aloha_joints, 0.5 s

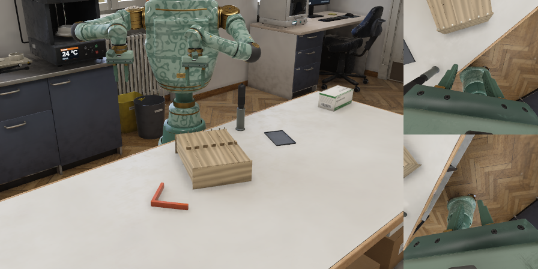R joints 87 50 -76 103 128 -122 -85, 473 -251 292, 0 0 -100, 0 -100 0, 32. L joints 70 21 -63 106 118 -141 116, 452 72 264, 13 0 -99, -22 -98 -3, 58. Torso joints 368. Base. Camera 2277 104 834, -91 0 -41, 0 100 0
[1.228, 0.367, -1.106, 1.858, 2.061, -2.468, 2.019, 0.52, 1.516, 0.865, -1.330, 1.805, 2.237, -2.129, -1.489, 0.29, 0.368, 0.000, 0.000, 0.000]

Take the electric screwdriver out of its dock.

[1.376, 0.455, -1.190, 1.936, 2.324, -2.419, 1.987, 0.56, 1.517, 0.865, -1.331, 1.806, 2.238, -2.130, -1.487, 0.29, 0.368, 0.000, 0.000, 0.000]
